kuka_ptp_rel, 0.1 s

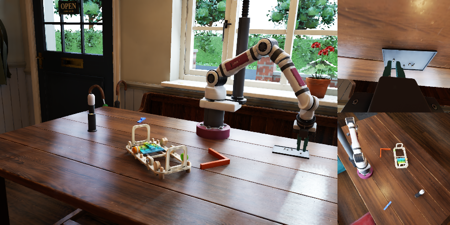R joints -70 53 88 13 63 29, 51 422 32, -44 -2 -90, 4 -100 0, 12. Camera 1375 488 471, -85 -46 -24, -49 87 3

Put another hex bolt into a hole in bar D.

PTP_REL {A1 1.78, A2 2.06, A3 -2.58, A4 0.24, A5 4.42, A6 -3.69}
